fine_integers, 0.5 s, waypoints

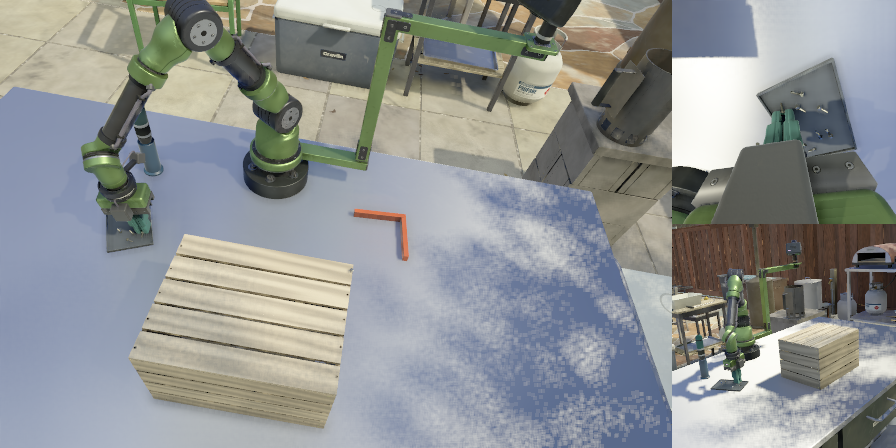R 249 -254 18, -7 11 -99, 16 -98 -12, 6. Camera 820 168 840, -64 1 -77, -13 98 12
24898,-25395,1824,-30190,-2448,917,588

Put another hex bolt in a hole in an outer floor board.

32635,-20202,13921,-31544,-9879,1755,0
